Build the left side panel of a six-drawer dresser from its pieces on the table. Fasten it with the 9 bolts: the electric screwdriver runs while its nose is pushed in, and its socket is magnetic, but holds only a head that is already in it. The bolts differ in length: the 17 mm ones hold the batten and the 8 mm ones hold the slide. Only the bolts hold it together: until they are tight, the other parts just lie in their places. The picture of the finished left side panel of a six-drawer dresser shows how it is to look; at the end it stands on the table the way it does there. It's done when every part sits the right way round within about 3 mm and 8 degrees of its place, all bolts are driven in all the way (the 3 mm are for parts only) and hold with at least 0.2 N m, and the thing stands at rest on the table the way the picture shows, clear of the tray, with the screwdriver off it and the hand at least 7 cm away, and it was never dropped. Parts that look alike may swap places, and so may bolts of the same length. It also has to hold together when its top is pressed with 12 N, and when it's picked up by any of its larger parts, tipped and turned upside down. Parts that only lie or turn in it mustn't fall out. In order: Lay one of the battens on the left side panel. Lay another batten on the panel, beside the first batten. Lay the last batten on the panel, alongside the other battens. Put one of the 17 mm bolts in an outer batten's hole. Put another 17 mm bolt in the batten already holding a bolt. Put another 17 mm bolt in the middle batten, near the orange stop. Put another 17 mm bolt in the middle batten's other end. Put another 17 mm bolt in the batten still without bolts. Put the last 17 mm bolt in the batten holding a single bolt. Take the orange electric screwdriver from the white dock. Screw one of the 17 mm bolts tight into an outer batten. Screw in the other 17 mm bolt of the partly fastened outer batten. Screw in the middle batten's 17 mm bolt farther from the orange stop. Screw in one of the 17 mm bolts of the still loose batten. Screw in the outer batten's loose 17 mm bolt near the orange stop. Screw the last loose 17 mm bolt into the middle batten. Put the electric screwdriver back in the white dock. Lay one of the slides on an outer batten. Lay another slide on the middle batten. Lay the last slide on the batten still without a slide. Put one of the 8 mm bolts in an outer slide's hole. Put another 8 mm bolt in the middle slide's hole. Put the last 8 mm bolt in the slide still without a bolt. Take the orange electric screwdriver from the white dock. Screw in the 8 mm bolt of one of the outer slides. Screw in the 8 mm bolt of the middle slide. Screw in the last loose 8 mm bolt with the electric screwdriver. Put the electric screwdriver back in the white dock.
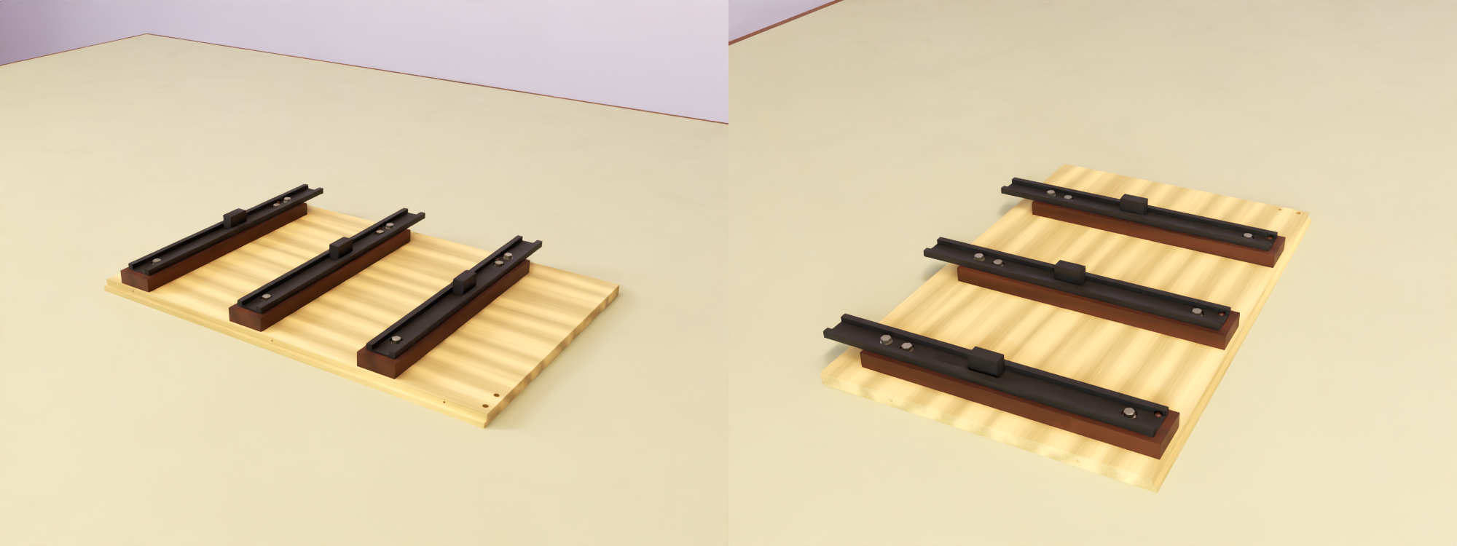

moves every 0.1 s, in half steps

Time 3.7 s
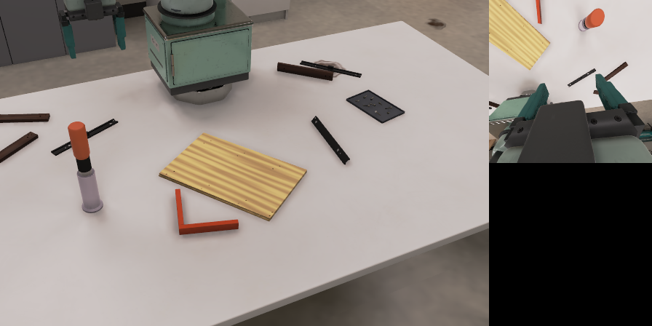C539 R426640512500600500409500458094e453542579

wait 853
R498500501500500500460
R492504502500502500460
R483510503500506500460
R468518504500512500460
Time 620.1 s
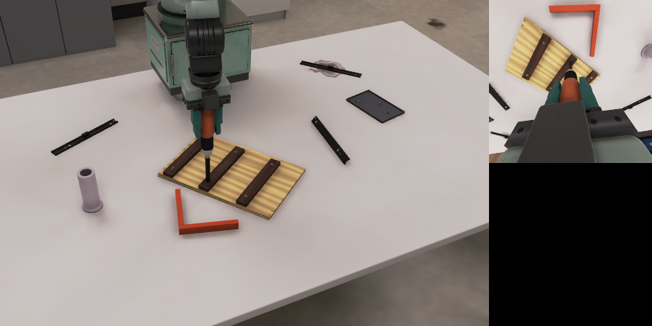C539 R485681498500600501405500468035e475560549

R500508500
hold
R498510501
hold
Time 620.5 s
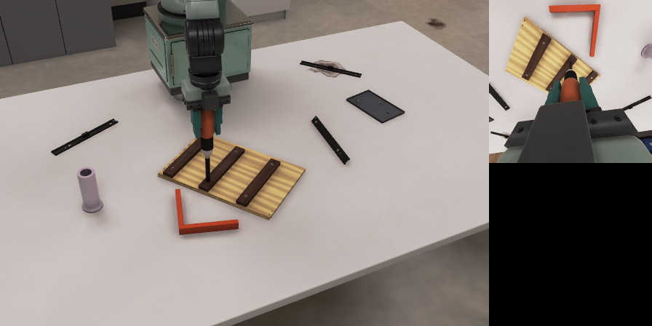C539 R485681498500600501405501468035e475560549

hold
R500508500
hold
hold
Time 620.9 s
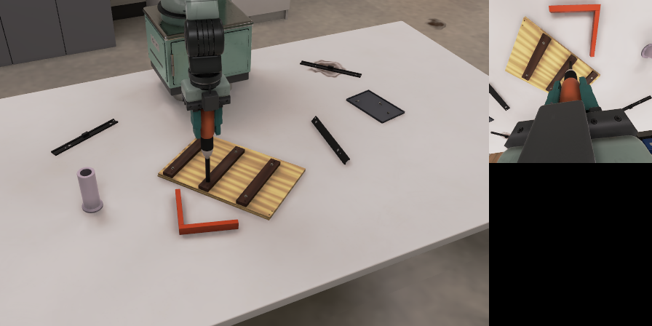C539 R485681497500600501405501468035e475561549

hold
R500508500
hold
R499508503
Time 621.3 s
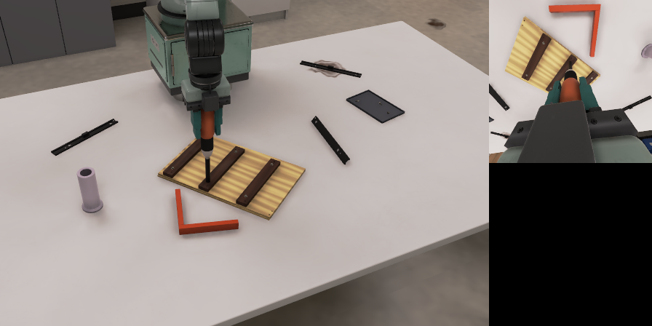C539 R485681497500600501405501468035e475561549

hold
R500508500
R500508500
hold
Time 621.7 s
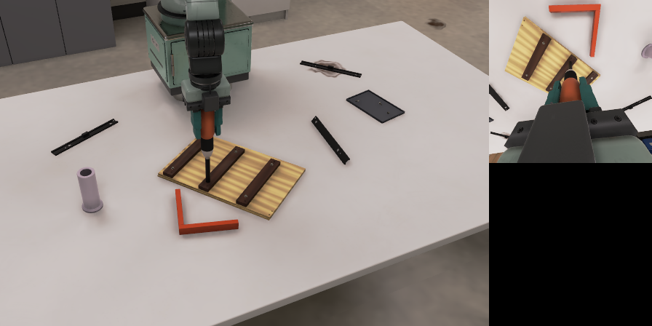C539 R485682498500600501405500468035e475561549

hold
R500508500
R500510500
hold
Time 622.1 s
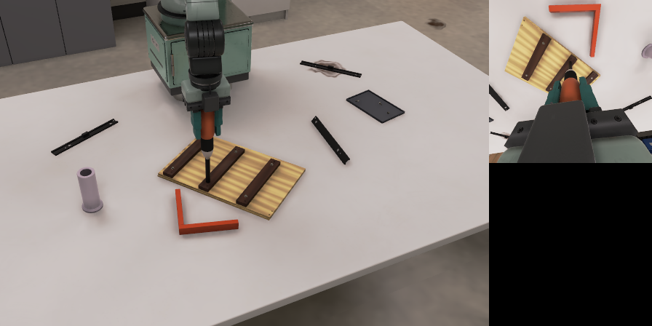C539 R485682497500600501405500468035e475561549

hold
R498508501
hold
hold
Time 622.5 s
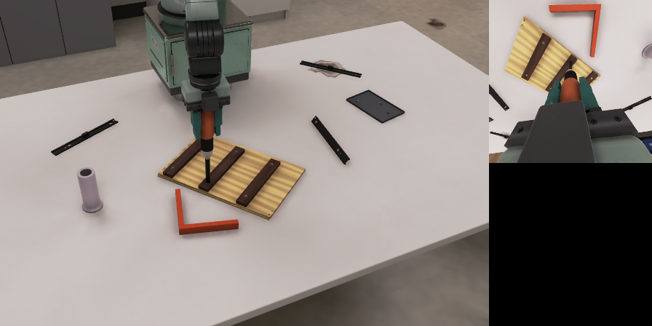C539 R485682498500600501405501468035e475561549

hold
hold
hold
R500510500
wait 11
R498508501
R498504501
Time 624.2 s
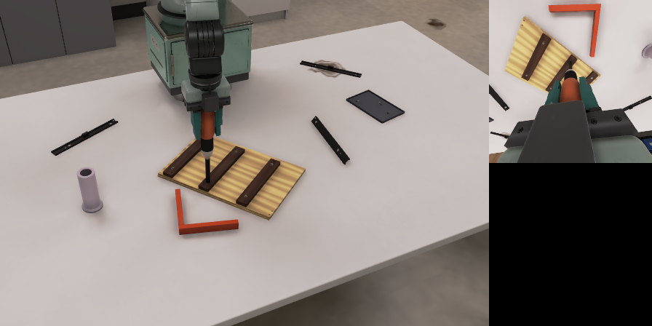C539 R485682497500600501405501468035e475561549

R496500500501500497500
R490498499502500492500
R482500496504500486500
R474502494505500481500
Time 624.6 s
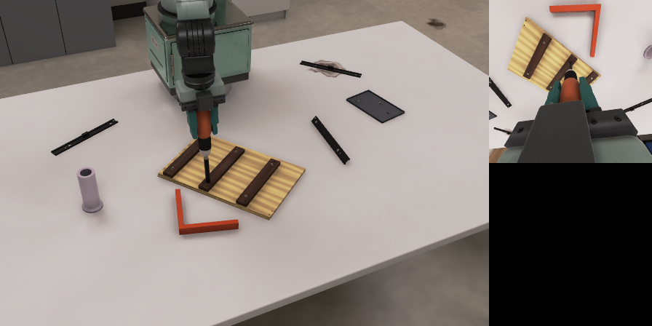C539 R482681497506600502406507468035e469561548

R469506494507500476500
R467508493506502474500e432520485
R468508492507502476500
R470510491508500477500
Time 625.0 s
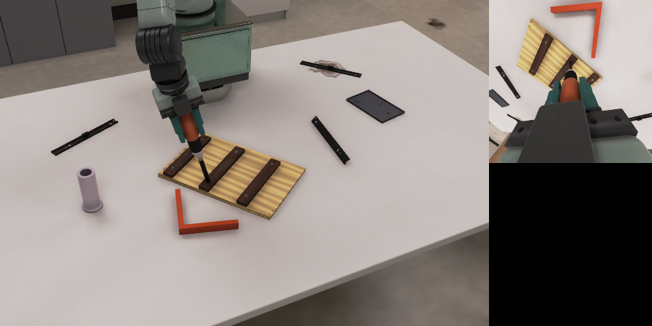C539 R476682495525597507408526469035e455564545

R470510491506500478500
R473508492505500481500
R481502495503498489500
R486494496502500495500
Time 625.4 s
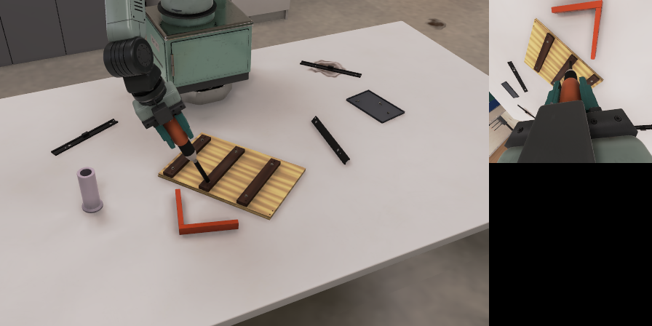C539 R470683494539592511413540470035e444570543

R493490499
R495490498
R497492499
hold
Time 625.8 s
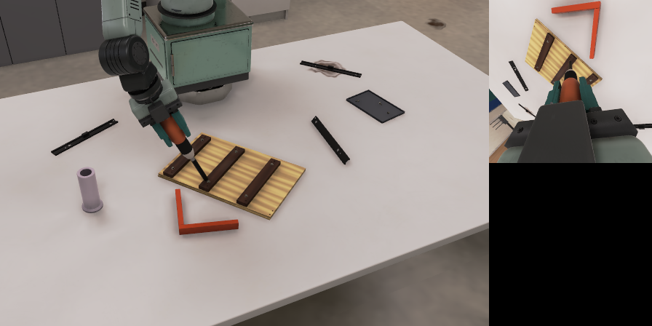C539 R469682493539591511413541471035e443569544

hold
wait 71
R500496500
R497490499
R492478498
